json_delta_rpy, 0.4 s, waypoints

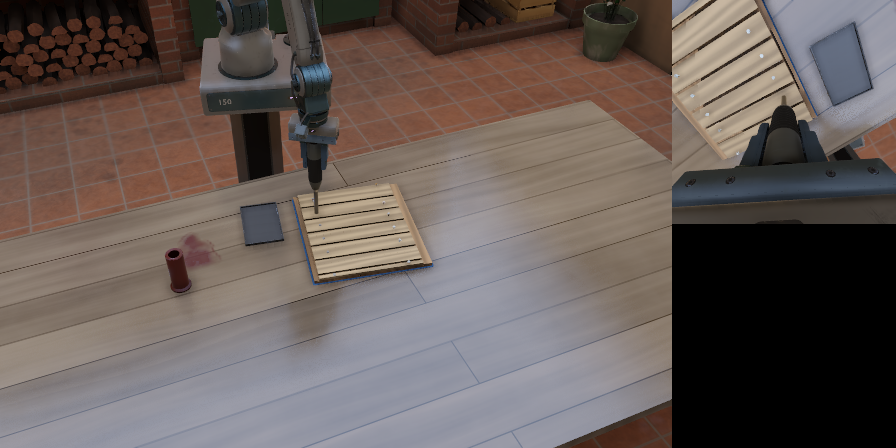R 453 148 174, 0 0 -100, -30 -95 0, 34. Base. Camera 1711 56 1097, -74 8 -66, 12 99 0

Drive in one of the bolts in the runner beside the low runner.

{"arm": {"position": {"x": -0.8, "y": -0.5, "z": -5.3}, "rotation": {"roll": -0.1, "pitch": 0.3, "yaw": -0.1}, "grip": 0.22}}
